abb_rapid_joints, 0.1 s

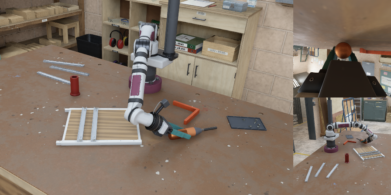R joints -27 81 52 18 106 8, 299 367 20, -70 53 -48, -60 -80 0, 36. Camera 1260 738 690, -77 -44 -46, -52 85 6
MoveAbsJ [-27.0,81.3,51.7,18.4,105.8,7.6], vmax, fine, tool0;
g_MoveTo 36.4;

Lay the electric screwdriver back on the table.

MoveAbsJ [-27.0,81.5,51.4,18.4,106.0,7.5], vmax, fine, tool0;
g_MoveTo 26.9;
